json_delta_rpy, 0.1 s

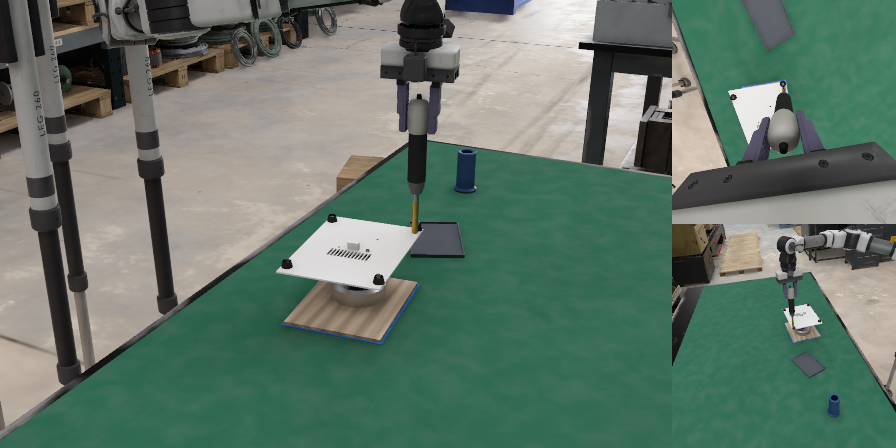R 849 -66 281, 0 0 -100, 98 18 0, 34. Base. Camera 1331 -1240 670, -43 81 -40, 88 47 -1

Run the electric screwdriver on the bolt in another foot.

{"arm": {"position": {"x": -0.2, "y": -0.4, "z": -2.0}, "grip": 0.22}}
